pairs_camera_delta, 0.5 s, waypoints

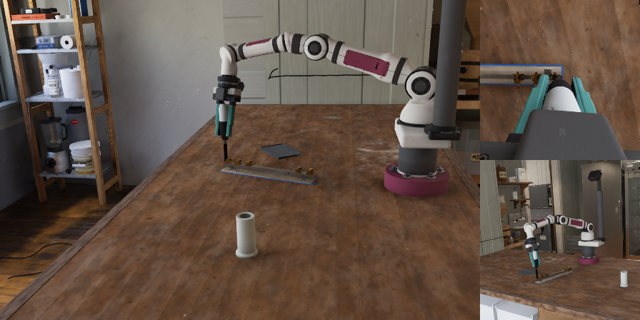R -52 -87 1536, -10 99 9, -84 -13 52, 30. Camera 516, -4 -95 -31

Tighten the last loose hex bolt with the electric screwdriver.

position x=+0 y=-4 z=-2 rotation rx=+0.6 ry=+2.9 rz=+0.7 grip=-30
